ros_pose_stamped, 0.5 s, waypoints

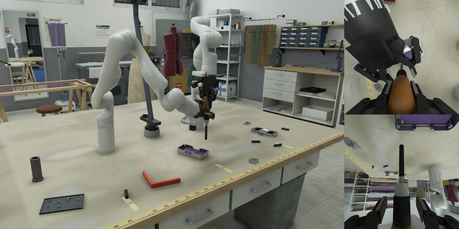R 439 57 224, -26 87 -42, -96 -29 0, 59. L 437 61 286, 0 -4 -100, -99 14 -1, 36. Camera 1424 -866 599, -78 56 -27, 58 81 0
right_pose: {position: {x: 0.4387, y: 0.0567, z: 0.2239}, orientation: {x: -0.678, y: 0.501, z: 0.431, w: 0.321}}
right_gripper: {position: 0.0586}
left_pose: {position: {x: 0.4368, y: 0.0606, z: 0.2863}, orientation: {x: 0.655, y: -0.755, z: 0.015, w: 0.012}}
left_gripper: {position: 0.0359}

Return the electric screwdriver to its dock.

right_pose: {position: {x: 0.4386, y: 0.0564, z: 0.2240}, orientation: {x: -0.678, y: 0.501, z: 0.431, w: 0.321}}
right_gripper: {position: 0.0146}
left_pose: {position: {x: 0.4368, y: 0.0607, z: 0.2874}, orientation: {x: 0.655, y: -0.755, z: 0.015, w: 0.012}}
left_gripper: {position: 0.0201}
